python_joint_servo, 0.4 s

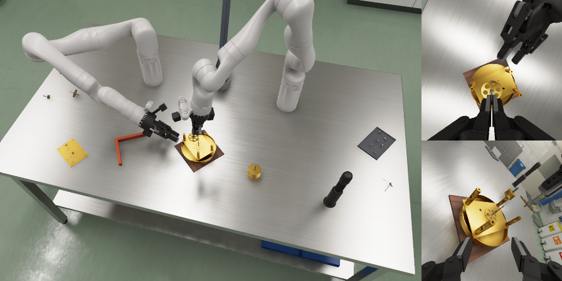R joints -49 81 -62 127 -2 6 152, 408 -102 77, 8 89 -45, 72 25 64, 60. L joints 21 30 -24 95 5 50 20, 426 0 180, 0 -18 -98, -90 -44 8, 1. Camera 1139 257 1235, -54 -15 -83, -25 97 -1
right.servo_j([-0.862, 1.416, -1.075, 2.219, -0.038, 0.107, 2.648])
right.gripper.move(0.060)
left.servo_j([0.365, 0.527, -0.412, 1.661, 0.084, 0.875, 0.345])
left.gripper.move(0.001)

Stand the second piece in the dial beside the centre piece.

left.servo_j([0.612, 0.581, -0.254, 1.590, 0.139, 0.966, -0.037])
left.gripper.move(0.000)
